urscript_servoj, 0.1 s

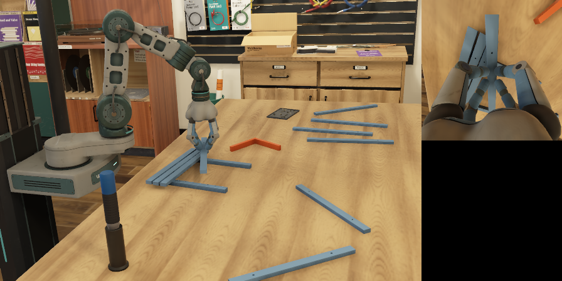R joints -26 -1 1 128 0 50 55, 462 205 830, 0 0 -100, 89 -46 0, 22, tips 0 -20 156, 21 0 156, 0 21 155, -20 0 155. Torso joints 474. Base. Camera 1007 -1332 1400, -30 90 -32, 95 30 -5
servoj([-0.4573, -0.0251, 0.0246, 2.2406, 0.0007, 0.8764, 0.9577])
rq_move(220)
set_thumb([0.000, -0.020, 0.156])
set_index([0.021, 0.000, 0.156])
set_middle([0.000, 0.021, 0.155])
set_ring([-0.020, 0.000, 0.155])
set_torso([0.474])
set_base([0.000, 0.000, 0.0000])

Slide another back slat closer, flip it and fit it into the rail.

servoj([-0.4486, 0.0402, 0.0083, 2.2597, 0.0065, 0.8741, 1.1134])
rq_move(244)
set_thumb([0.000, -0.012, 0.152])
set_index([0.007, 0.000, 0.149])
set_middle([0.000, 0.009, 0.149])
set_ring([-0.008, 0.000, 0.149])
